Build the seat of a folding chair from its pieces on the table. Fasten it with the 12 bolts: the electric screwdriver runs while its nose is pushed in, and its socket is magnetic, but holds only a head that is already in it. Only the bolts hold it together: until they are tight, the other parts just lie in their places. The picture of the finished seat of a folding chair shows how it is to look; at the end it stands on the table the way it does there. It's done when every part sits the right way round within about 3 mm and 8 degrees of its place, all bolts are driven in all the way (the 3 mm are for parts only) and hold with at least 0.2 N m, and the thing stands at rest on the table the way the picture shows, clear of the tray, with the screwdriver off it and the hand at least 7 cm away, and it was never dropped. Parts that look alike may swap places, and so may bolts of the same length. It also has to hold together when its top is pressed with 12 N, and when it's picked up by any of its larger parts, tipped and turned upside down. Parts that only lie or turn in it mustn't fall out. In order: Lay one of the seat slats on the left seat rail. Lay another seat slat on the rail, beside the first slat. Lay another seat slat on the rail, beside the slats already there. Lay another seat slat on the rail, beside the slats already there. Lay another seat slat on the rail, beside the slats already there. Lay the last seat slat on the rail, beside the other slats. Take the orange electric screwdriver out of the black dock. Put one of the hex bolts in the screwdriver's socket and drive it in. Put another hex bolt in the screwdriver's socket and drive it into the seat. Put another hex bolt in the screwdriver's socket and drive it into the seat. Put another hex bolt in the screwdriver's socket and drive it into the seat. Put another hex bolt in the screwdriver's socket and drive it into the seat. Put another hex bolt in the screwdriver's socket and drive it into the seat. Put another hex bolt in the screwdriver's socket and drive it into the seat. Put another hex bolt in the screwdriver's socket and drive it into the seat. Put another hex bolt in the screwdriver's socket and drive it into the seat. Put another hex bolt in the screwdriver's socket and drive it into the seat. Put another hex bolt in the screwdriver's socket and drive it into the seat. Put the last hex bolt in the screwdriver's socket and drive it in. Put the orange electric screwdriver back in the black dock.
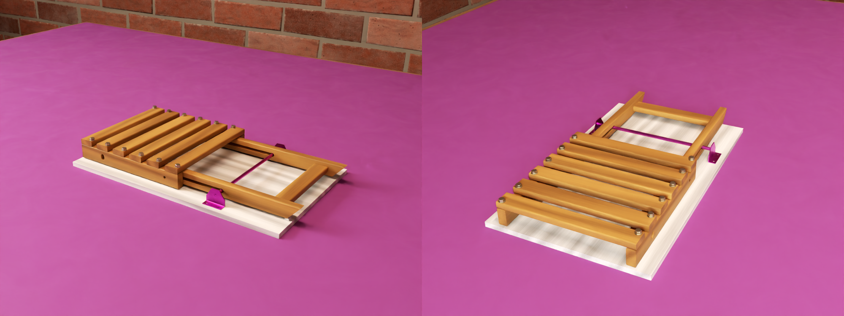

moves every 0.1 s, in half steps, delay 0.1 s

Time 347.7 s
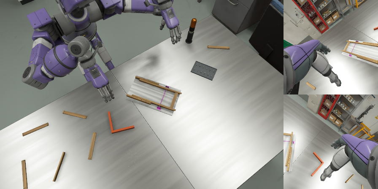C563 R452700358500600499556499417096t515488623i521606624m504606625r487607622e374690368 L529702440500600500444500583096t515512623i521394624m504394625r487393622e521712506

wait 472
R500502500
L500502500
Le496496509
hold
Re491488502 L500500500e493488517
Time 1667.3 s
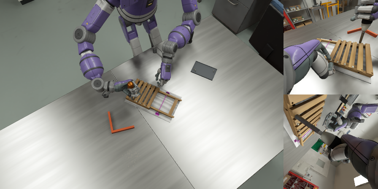C563 R490735365575503433566505575000t536565602i520537570m506535570r491532563e415706443 L516762402459591490477500597003t518466607i518440608m507456574r490460566e571725494

hold
hold
Rm500510487
hold
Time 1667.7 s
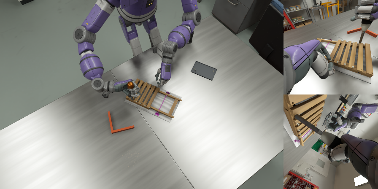C563 R490735365575503433566505575000t536565602i520537570m506535570r491532563e415706443 L516762402459591490477500597003t518466607i518440608m507456574r490460566e571725494

R502508502
hold
hold
R500508502t498506496
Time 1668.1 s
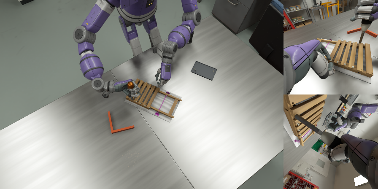C563 R490735365575503433566505575000t536565602i520537570m506535570r491532563e415706443 L516762402459591490477500597003t518466607i518440608m507456574r490460566e571725494

hold
hold
R500510500
hold
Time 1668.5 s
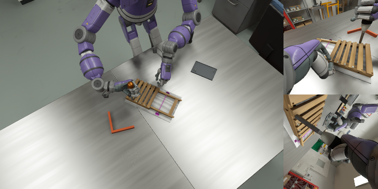C563 R490735365575503433566505575000t536565602i520537570m506535570r491532563e415706443 L516762402459591490477500597003t518466607i518440608m507456574r490460566e571725494

hold
R500506502
hold
hold
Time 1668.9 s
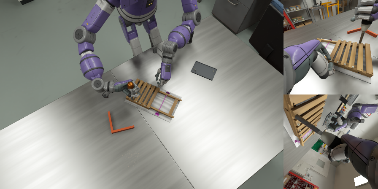C563 R490735365575503434566505575000t536565602i520537570m506535570r491532564e415706443 L516762402459591490477500597003t518466607i518440608m507456574r490460566e571725494

hold
Re502502500
hold
Rm499509486
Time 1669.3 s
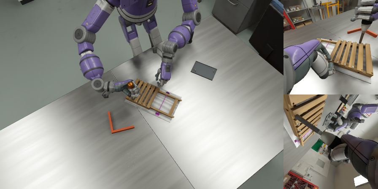C563 R490735365575503434566505575000t536565602i520537570m506535570r491532564e415705443 L516762402459591490477500597003t518466607i518440608m507456574r490460566e571725495

hold
hold
hold
hold
Rm500510486
hold
hold
hold
Rm501510486
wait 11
Rt497506496m500510487
Ri502508485r499512489
hold
hold
hold
Rt498505497
hold
hold
hold
hold
hold
R502506500 L510498502502498498500
R502506498502500500500 L521496506502494498500
